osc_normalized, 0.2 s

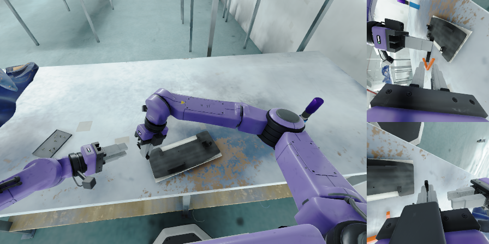R 420 89 146, -22 39 -89, -45 77 45, 6. L 426 165 167, 46 -78 -42, -22 37 -91, 20. Base. Camera 125 -10 674, 61 -8 -78, -14 -99 0

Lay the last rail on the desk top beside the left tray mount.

[0.009, -0.030, -0.014, -0.012, -0.033, 0.084, 1.00, 0.000, 0.000, 0.000, 0.000, 0.000, 0.000, 0.56, 0.000, 0.000, 0.000]
